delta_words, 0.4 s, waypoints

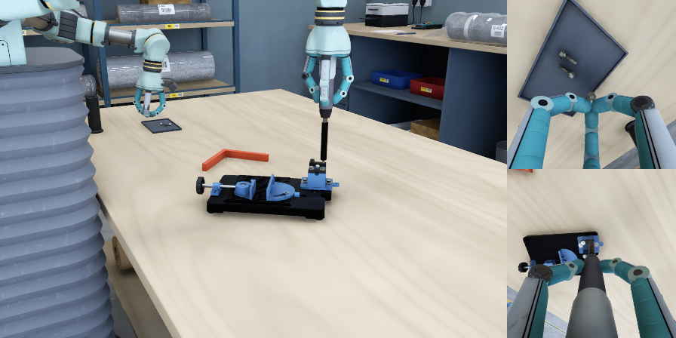R 152 225 1053, 0 100 -1, 73 0 -68, 21, tips 0 -19 145, 16 10 145, -15 8 146. L -351 402 1615, -16 98 -8, 6 -7 -100, 0, tips 0 9 132, 7 -5 132, -6 -3 131. Base. Camera 438, 0 34 94, 100 1 0

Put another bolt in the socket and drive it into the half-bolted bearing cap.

R down 4 tipaway 0 close 15t502524487i471478477m524486484 L right 11 up 61 near 26 tipnear 3 ccw 4 tipright 3 close 1t500493496i492509492m506503496 B500500500
